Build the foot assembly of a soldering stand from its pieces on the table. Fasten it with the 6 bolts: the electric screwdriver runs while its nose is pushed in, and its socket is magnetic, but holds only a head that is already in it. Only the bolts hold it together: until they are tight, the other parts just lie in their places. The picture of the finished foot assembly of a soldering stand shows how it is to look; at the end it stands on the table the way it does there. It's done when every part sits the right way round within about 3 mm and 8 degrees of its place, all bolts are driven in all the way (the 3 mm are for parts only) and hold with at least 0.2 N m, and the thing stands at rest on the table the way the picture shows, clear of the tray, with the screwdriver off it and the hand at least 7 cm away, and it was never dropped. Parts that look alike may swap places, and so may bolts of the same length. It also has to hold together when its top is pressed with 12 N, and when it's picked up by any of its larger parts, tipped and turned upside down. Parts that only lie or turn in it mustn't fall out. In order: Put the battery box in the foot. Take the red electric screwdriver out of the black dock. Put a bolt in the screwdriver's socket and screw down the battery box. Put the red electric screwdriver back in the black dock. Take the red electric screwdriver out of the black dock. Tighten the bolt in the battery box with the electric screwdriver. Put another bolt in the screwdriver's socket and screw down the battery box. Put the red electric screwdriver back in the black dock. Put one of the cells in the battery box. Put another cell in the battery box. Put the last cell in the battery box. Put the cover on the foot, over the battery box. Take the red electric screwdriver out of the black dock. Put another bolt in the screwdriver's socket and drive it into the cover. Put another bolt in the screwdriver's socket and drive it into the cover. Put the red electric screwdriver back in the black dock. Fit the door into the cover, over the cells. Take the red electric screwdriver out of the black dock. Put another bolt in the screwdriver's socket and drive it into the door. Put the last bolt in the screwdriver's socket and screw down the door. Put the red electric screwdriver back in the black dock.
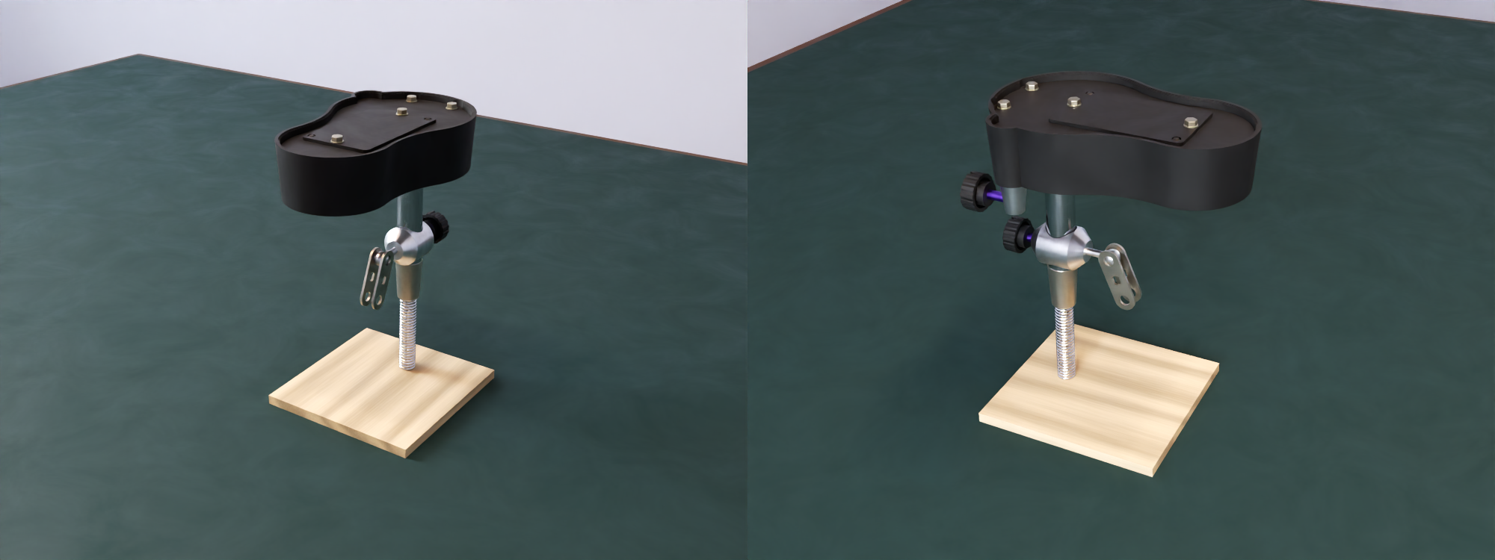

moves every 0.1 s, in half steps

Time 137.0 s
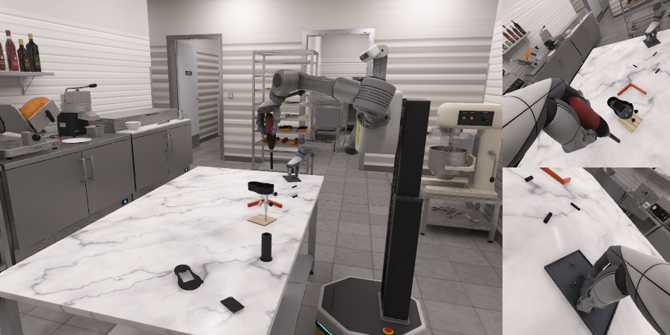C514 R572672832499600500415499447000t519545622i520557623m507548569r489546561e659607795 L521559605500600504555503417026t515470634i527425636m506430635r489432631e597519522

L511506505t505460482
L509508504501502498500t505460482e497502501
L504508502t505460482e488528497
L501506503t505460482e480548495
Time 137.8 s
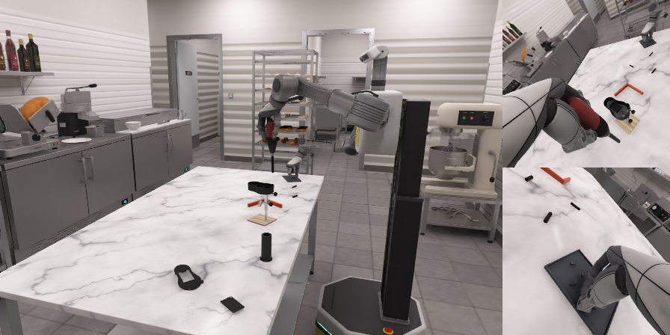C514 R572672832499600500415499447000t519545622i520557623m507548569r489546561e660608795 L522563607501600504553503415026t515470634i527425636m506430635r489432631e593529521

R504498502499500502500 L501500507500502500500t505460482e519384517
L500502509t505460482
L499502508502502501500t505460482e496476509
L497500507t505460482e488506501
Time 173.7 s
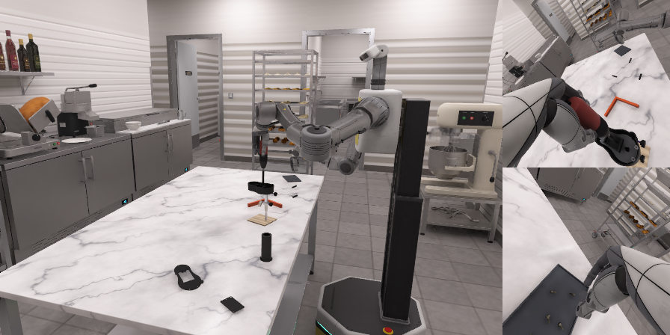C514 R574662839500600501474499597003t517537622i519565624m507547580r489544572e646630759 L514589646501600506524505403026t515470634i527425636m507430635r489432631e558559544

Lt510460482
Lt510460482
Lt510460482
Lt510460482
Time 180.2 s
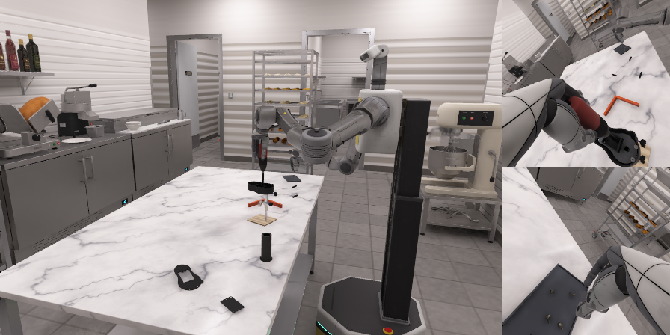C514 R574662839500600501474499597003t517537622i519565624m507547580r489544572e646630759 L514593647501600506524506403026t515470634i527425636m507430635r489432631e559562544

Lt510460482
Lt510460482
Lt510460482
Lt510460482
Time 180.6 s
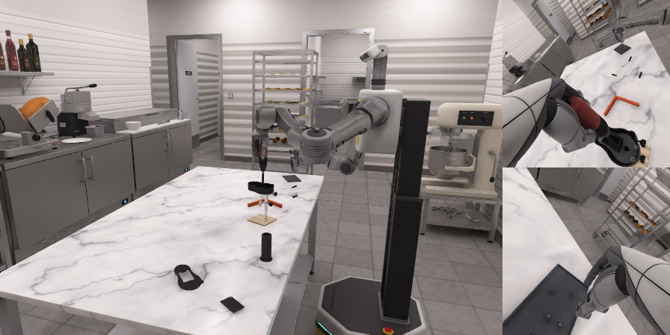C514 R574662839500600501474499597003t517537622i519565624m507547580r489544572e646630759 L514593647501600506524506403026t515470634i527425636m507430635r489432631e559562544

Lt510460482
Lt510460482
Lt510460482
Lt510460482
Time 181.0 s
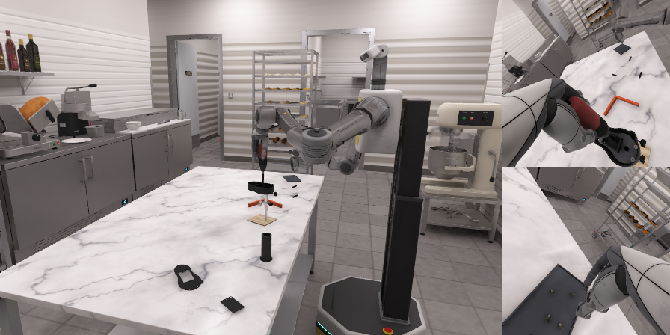C514 R574662839500600501474499597003t517537622i519565624m507547580r489544572e646630759 L514593647501600506524506403026t515470634i527425636m507430635r489432631e559562544

Lt510460482
L503504499t510460482
Lt510460482
Lt510460482
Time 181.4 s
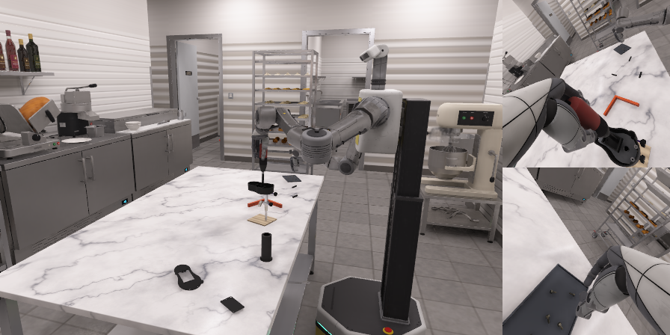C514 R574662839500600501474499597003t517537622i519565624m507547580r489544572e646630759 L514593647501600506524506403026t515470634i527425636m507430635r489432631e559562544

L502504501t510460482
Lt510460482
Lt510460482
Lt510460482
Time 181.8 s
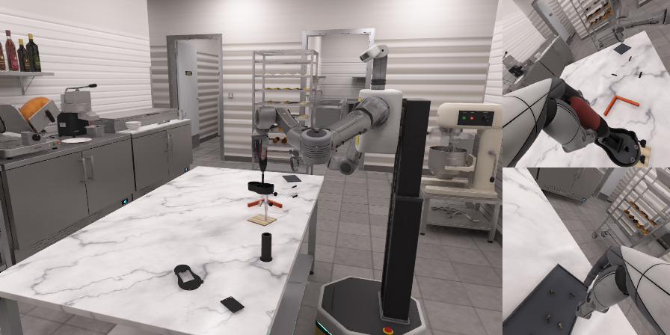C514 R574662839500600501474499597003t517537622i519565624m507547580r489544572e646630759 L514593647501600506524506403026t515470634i527425636m507430635r489432631e559562545

Lt510460482
Lt510460482
Lt510460482
Lt510460482
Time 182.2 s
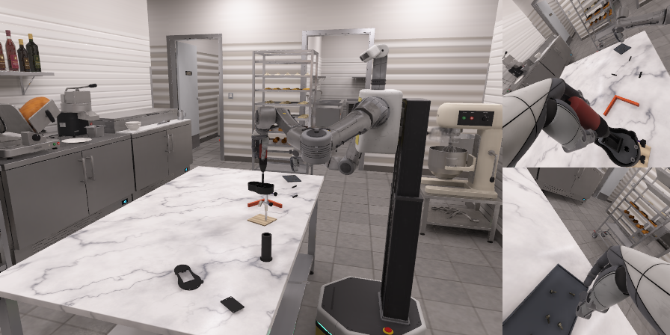C514 R574662839500600501474499597003t517537622i519565624m507547580r489544572e646630759 L514593647501600506524506403026t515470634i527425636m507430635r489432631e559562545

Lt510460482
Lt510460482
Lt510460482
Lt510460482
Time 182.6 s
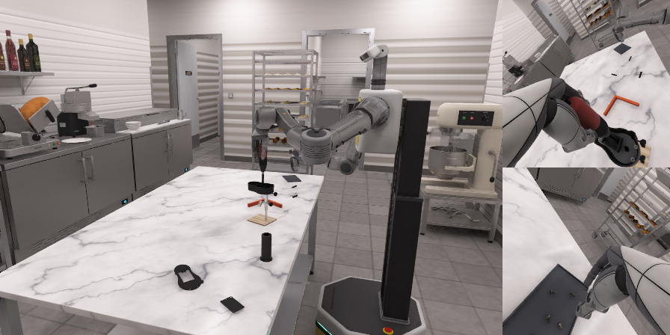C514 R574662839500600501474499597003t517537622i519565624m507547580r489544572e646630759 L514594647501600506524506403026t515470634i527425636m507430635r489432631e559562545

Lt510460482
L503498499t510460482
L503492499t510460482
L502488501t510460482
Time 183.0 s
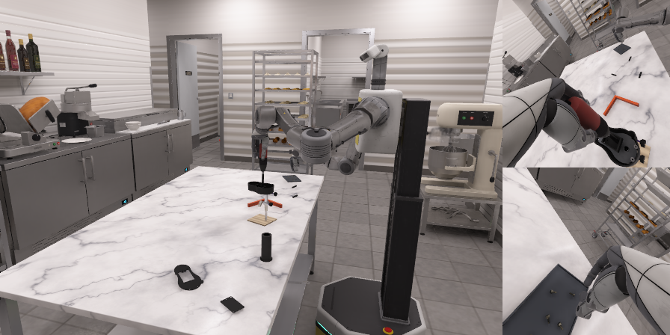C514 R574662839500600501474499597003t517537622i519565624m507547580r489544572e646630759 L514593647501600506524505403026t515470634i527425636m507430635r489432631e558562545

L502484501t510460482
L502480501t510460482
L504480500t510460482
L504486500t510460482
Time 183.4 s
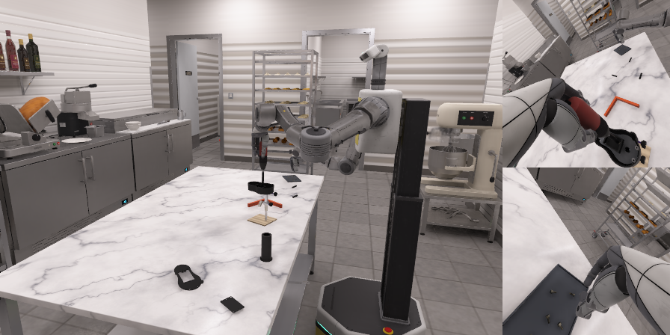C514 R574662839500600501474499597003t517537622i519565624m507547580r489544572e646630759 L514590647501600506524505403026t515470634i527425636m507430635r489432631e558561545

Lt510460482
Lt510460482
Lt510460482
L502496501t510460482
Lt510460482
Lt510460482
Lt510460482
Lt510460482
Lt510460482
Lt510460482
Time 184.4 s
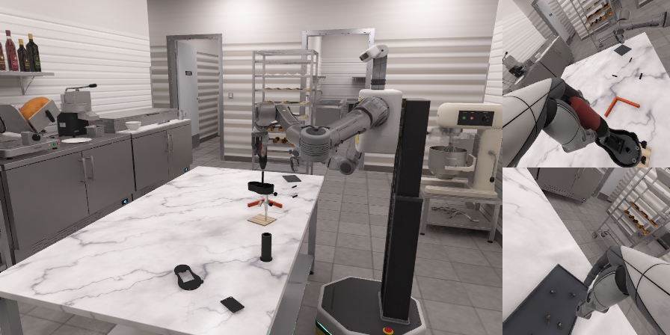C514 R574662839500600501474499597003t517537622i519565624m507547580r489544572e646630759 L513590647501600506524506403026t515470634i527425636m507430635r489432631e558560545

L503490499t510460482
L503480499t510460482
L503470499t510460482
L503466499t510460482
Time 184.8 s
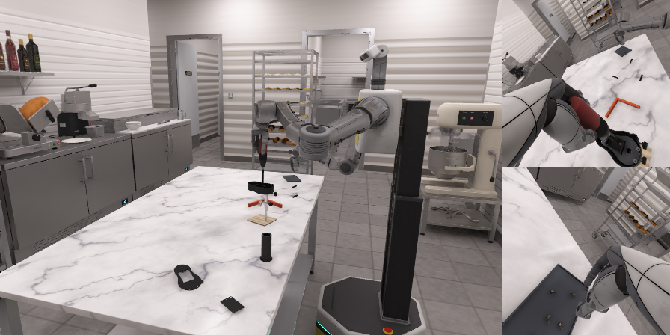C514 R574662839500600501474499597003t517537622i519565624m507547580r489544572e646630759 L513586647501600506524506403026t515470634i527425636m507430635r489432631e557559545

L503470499t510460482
L503482499t510460482
Lt510460482
L503496499t510460482
Lt510460482
Lt510460482
Lt510460482
Lt510460482
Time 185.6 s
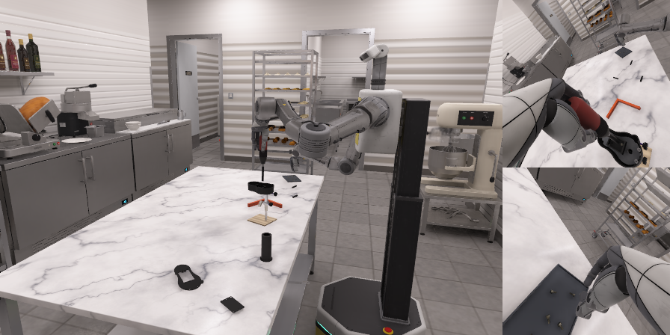C514 R574662839500600501474499597003t517537622i519565624m507547580r489544572e646630759 L514584647501600506524506403026t515470634i527425636m507430635r489432631e557557545

Lt510460482
Lt510460482
Lt510460482
Lt510460482
Lt510460482
Lt510460482
Lt510460482
Lt510460482
Lt510460482
Lt510460482
Lt510460482
Lt510460482
Lt510460482
Lt510460482
Lt510460482
Lt510460482
Lt510460482
Lt510460482
Lt510460482
L502494496t510460482
L499490488502496501500t510460482
L492484474504488502500t510460482
L483478455506480501500t510460482
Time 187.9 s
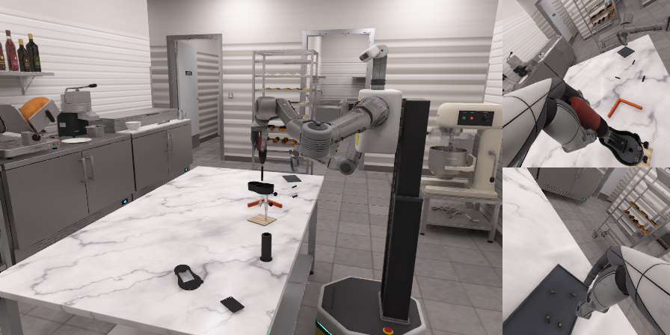C514 R574662839500600501474499597003t517537622i519565624m507547580r489544572e646630759 L512583645500600507527507404026t515470634i527425636m507430635r489432631e559556543

R503498499 L477476435508474501500t510460482
L473482418509468500500t510460482
L476490408509466500500t510460482
L478500402506466501500t510460482e574456448
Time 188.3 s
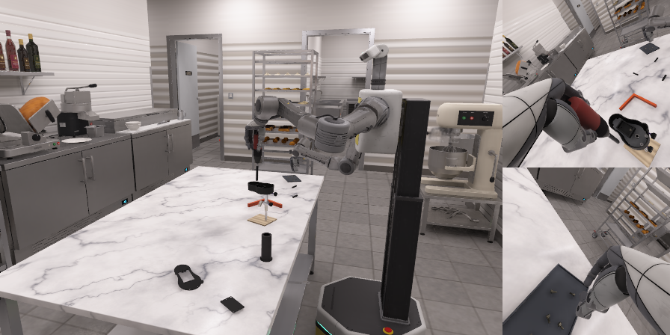C514 R574662838500600501474499597003t517537622i519565624m507547580r489544572e646630759 L507580629498599514547513413026t515470634i527425636m507430635r489432631e571549532

Re499498502 L483508400503466499500t510460482
L490516401501468498500t510460482
L499522405501470498500t510460482e569442468
Re497498501 L503520405498470499500t510460482
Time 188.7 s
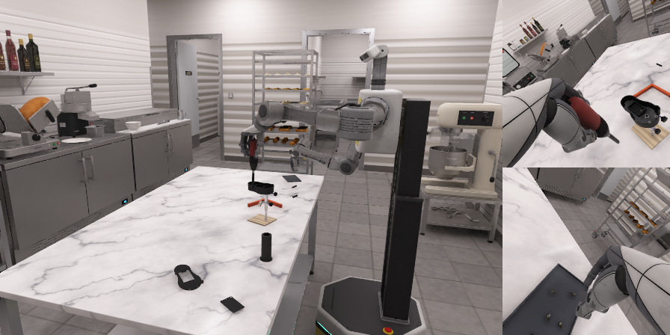C514 R574662838500600501474499597003t517537622i519565624m507547580r489544572e646630759 L503583608495599515566514427026t515470634i527425636m507430635r489432631e587538523

L509522407496470498500t510460482e561440481
L513522407496472498500t510460482e560494479
L519530403497472497500t510460482
L520528402497472497500t510460482
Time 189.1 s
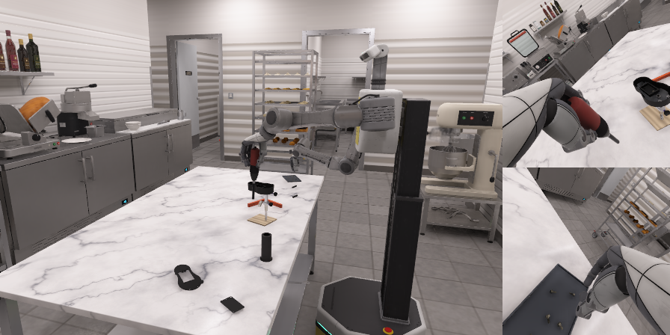C514 R574662839500600501474499597003t517537622i519565624m507547580r489544572e646630759 L505589588494599513580513442026t515470634i527425636m507430635r489432631e601534518

L523530405495474498500t510460482
L525528406495474498500t510460482
L530528408495474498500t510460482
L535528417494476495500t510460482
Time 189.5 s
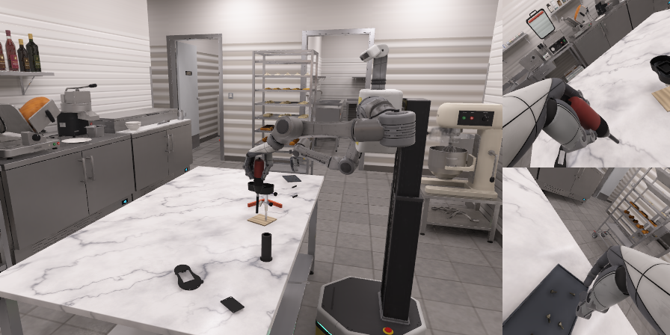C514 R574662838500600501474499597003t517537622i519565624m507547580r489544572e646630759 L510596568493599509590510458026t515470634i527425636m507430635r489432631e615544515

L537526427494480495500t510460482
L532522440495484498500t510460482
L523518453496486498500t510460482
L518510471496490498500t510460482
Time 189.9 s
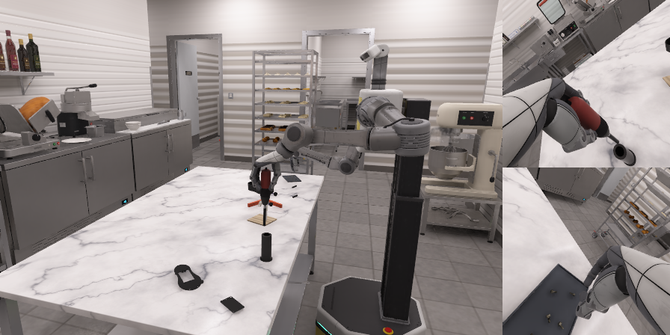C514 R574662838500600501474499597003t517537622i519565624m507547580r489544572e646630759 L516601554494600505595507470026t515470634i527425636m507430635r489432631e625550514

L512502483t510460482
L507498494t510460482
Lt510460482
Lt510460482
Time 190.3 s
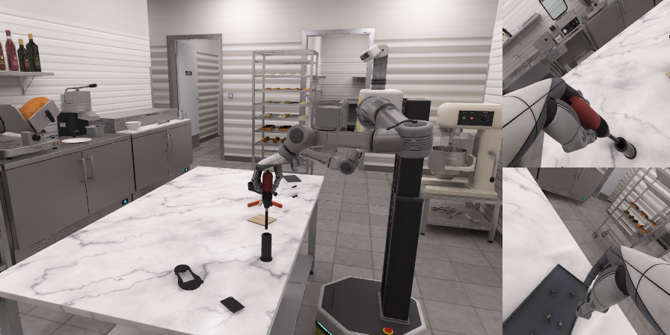C514 R574662838500600501474499597003t517537622i519565624m507547580r489544572e646630759 L517603551495600504596506471026t515470634i527425636m507430635r489432631e627551514

Lt510460482
Lt510460482
Lt510460482
Lt510460482
Lt510460482
Lt510460482
Lt510460482
L504498502t510460482
L504504502t510460482
L504518500t510460482
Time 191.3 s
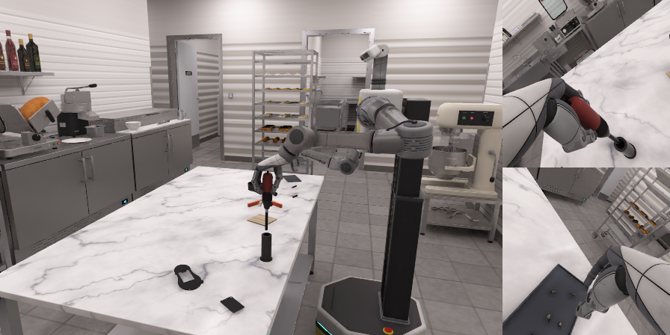C514 R574662838500600501474499597003t517537622i519565624m507547580r489544572e646630759 L517604552495600504596506471026t515470634i527425636m507430635r489432631e627551514

L504532500501498498500t510460482
L504548500t510460482
L502558501t510460482
L502560501t510460482
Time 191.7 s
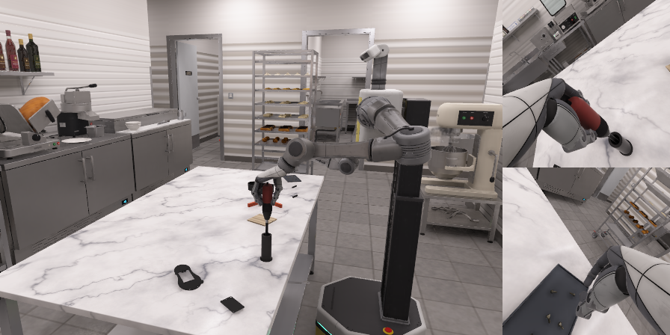C514 R574662838500600501474499597003t517537622i519565624m507547580r489544572e646630759 L517616551496600504596505472026t515470634i527425636m507430635r489432631e626556515

L504560500t510460482
L504552502t510460482
L503536503t510460482
L503516503t510460482
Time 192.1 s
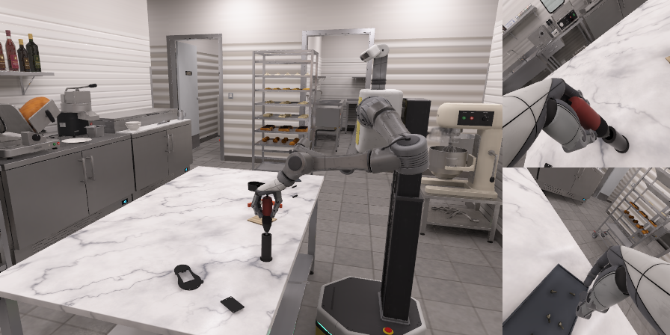C514 R574662838500600501474499597003t517537622i519565624m507547580r489544572e646630759 L517626551496600504596505472026t515470634i527425636m507430635r489432631e626563516

L504502502t510460482
Lt510460482
L504496502t510460482
Lt510460482
Lt510460482
Lt510460482
Lt510460482
Lt510460482
Lt510460482
Lt510460482
L502496501t510460482
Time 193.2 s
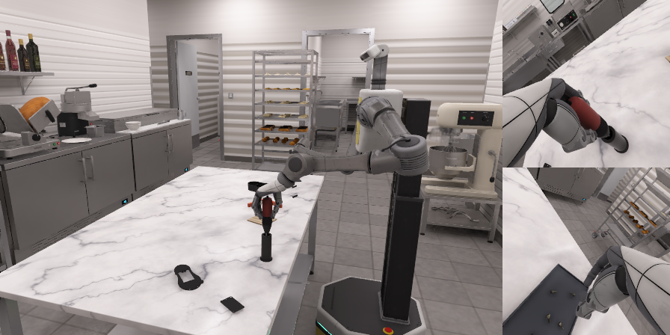C514 R574662838500600501474499597003t517537622i519565624m507547580r489544572e646630759 L517627551496600504596505472026t515470634i527425636m507430635r489432631e626564517

L502500501t510460482
L501506503t510460482
L503510503502500501500t510460482
L504510502t510460482
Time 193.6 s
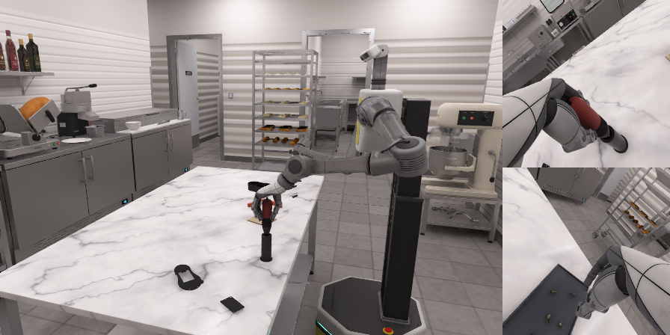C514 R574662838500600501474499597003t517537622i519565624m507547580r489544572e646630759 L517629551496600505596505472026t515470634i527425636m507430635r489432631e626565517

L502510501t510460482
L502508501t510460482
L502504501t510460482
Lt510460482
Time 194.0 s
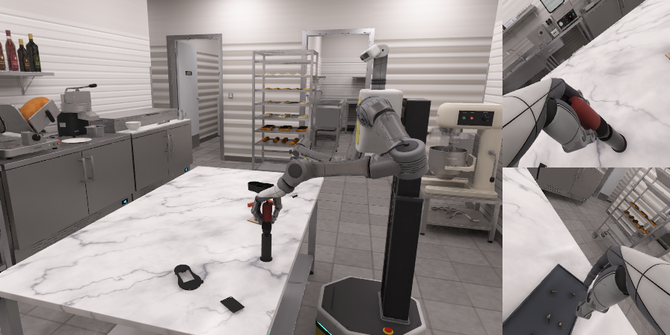C514 R574662838500600501474499597003t517537622i519565624m507547580r489544572e646630759 L517632551496600505596506472026t515470634i527425636m507430635r489432631e626567518

Lt510460482
Lt510460482
Lt510460482
Lt510460482
L504496502t506474491i496521493m500504499
Lt501495499i499504499m500501500
Lt500501500i500499500m500499500r500499500
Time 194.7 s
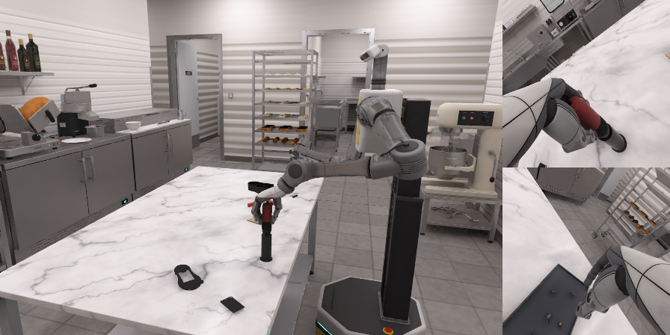C514 R574662838500600501474499597003t517537622i519565624m507547580r489544572e646630759 L517632551496600505596506472027t515470634i526424636m507430635r489432631e626567518

hold
Lt500500499m500499500r500498500
Lt500500499i500500499m500499500r500498500
L502498501t500503500i500497500m500495500r500496500
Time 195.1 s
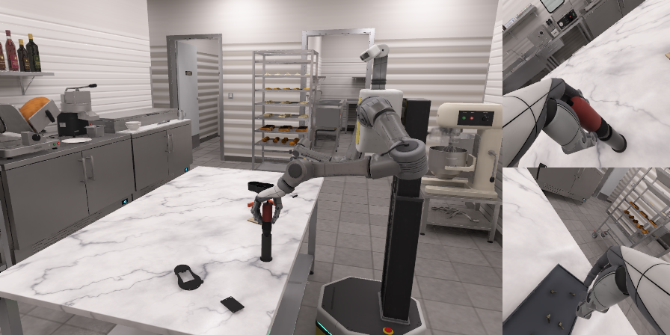C514 R574662838500600501474499597003t517537622i519565624m507547580r489544572e646630759 L517631551496600505596506472031t515473633i527422635m507428635r489430631e626567518

Lt499508500i499493500m500491500r500490500
Lt498510500i499491500m500490500r500487500
Lt498509500i499491500m500490500r500488500
Li499496500
